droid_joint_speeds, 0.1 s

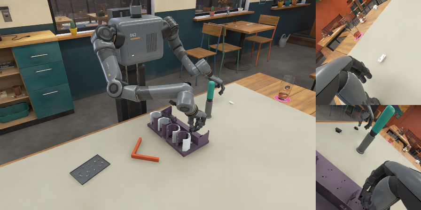R joints 38 13 -34 78 62 -79 -54, 558 34 71, 0 0 -100, -10 99 0, 14, tips 16 30 123, 25 60 124, 6 61 125, -14 43 56. L joints -39 41 -7 130 -8 -77 87, 321 433 49, 1 0 -100, -48 -87 0, 46, tips 17 -15 123, 26 -78 125, 6 -78 125, -13 -40 67. Torso joints 678. Base. Camera 1192 -603 731, -72 47 -51, 55 84 -1

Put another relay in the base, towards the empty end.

[-0.04, -0.04, -0.04, -0.07, -0.07, 0.12, 0.03, 1.00, 0.000, 0.000, 0.000, 0.000, 0.000, 0.000, 0.000, 0.000, 0.000, 0.000, 0.000, 0.000, 0.00, 0.00, 0.00, 0.00, 0.00, 0.00, 0.00, 0.52, 0.000, 0.000, 0.000, 0.000, 0.000, 0.000, 0.000, 0.000, 0.000, 0.000, 0.000, 0.000, 0.000, 0.000, 0.000, 0.00]
